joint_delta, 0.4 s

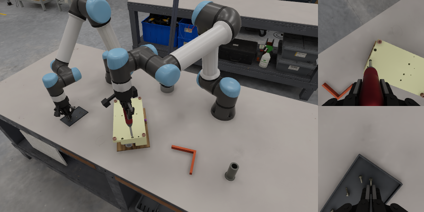R joints -17 15 126 141 90 136, 536 -426 28, 0 0 -100, 45 -89 0, 2. L joints 24 13 85 98 89 -8, 540 59 279, 0 -1 -100, -53 -85 1, 34. Camera 1020 484 911, -63 -35 -69, -46 89 -2

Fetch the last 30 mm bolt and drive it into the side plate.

R500502501503500500498 L499500506507500499490
